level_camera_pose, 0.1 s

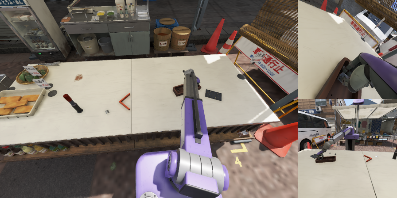R 442 860 805, 2 100 2, 93 -2 36, 9, tips 15 36 121, 24 60 122, 6 60 122, -8 31 76, -18 32 69. Base. Head -5 54. Camera 1653, 0 81 59, 100 0 0
R611715451502600502593498536009t500500500i500500500m500500500r500500500l500500500 B500500500 E500500

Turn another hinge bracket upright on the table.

R610714451502600502593498536009r500499499
